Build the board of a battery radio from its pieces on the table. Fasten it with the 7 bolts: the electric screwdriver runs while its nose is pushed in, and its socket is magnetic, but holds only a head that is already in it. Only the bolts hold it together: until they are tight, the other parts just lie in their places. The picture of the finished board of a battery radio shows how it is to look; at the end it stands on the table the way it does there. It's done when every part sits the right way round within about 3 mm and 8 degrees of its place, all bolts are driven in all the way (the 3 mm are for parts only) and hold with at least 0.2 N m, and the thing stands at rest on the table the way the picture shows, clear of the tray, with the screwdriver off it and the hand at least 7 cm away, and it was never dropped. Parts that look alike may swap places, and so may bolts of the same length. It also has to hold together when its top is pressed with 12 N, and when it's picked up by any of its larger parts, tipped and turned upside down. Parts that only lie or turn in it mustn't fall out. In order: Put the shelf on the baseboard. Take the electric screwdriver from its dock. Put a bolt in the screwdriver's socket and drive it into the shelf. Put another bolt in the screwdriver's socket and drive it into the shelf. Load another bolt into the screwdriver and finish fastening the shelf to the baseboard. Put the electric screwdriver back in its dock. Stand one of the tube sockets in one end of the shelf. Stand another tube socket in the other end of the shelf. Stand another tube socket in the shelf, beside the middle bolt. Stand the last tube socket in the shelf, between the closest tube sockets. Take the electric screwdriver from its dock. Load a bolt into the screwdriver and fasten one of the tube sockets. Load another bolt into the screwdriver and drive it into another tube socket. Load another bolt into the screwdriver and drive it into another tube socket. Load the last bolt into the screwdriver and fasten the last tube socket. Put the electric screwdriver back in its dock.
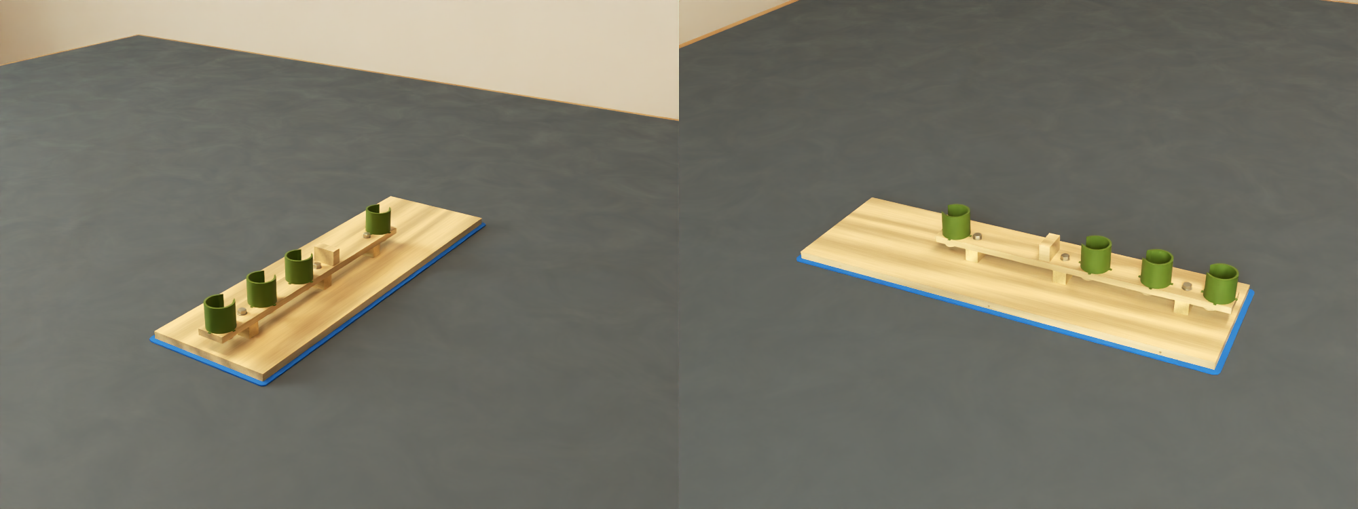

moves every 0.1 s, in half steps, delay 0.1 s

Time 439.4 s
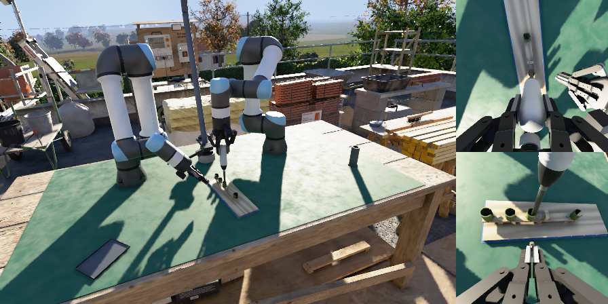C525 R468652500566574512536483408002 L488618504499600498406498465032

R534534528509500493500 L502508501
R524534515506500496500
R514530507
R506522500 L499508502
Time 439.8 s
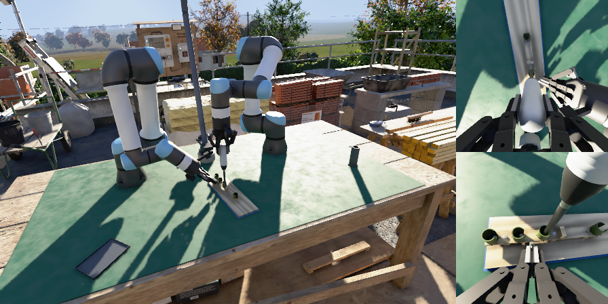C525 R476659507568571517535488407002 L488619504499600498406498465032

R503514499
R501512498
R501510498 L502508501
R501506498
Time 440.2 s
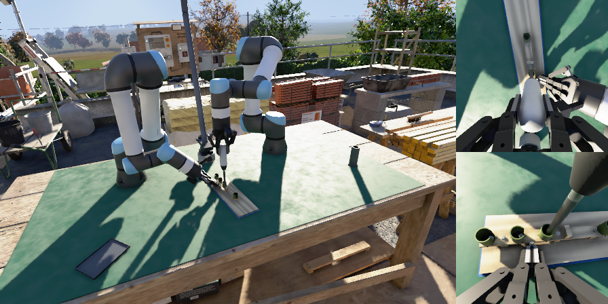C525 R477662507569570517535489407002 L488619504499600497406498465032

R501506498
L499508502
hold
hold
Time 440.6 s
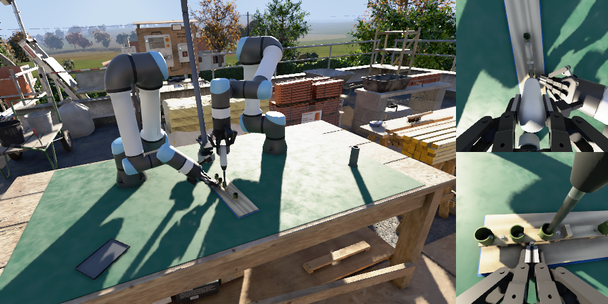C525 R477662507569570517535489407002 L488619504499600498407498464032

hold
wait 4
L500504500
L500498500
L502486501
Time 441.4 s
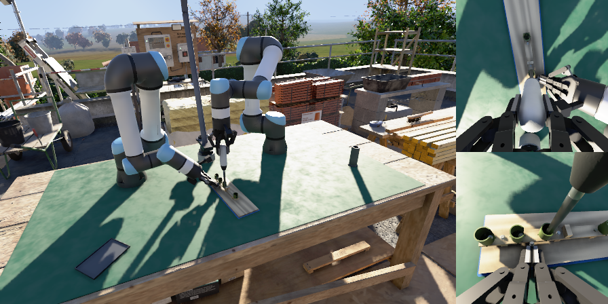C525 R477662507569570517535489407002 L488619504499600498406498465032

L501474503
R501502498 L500456500
R498496499 L498444495499498502500
R494482498 L497444486500492506500
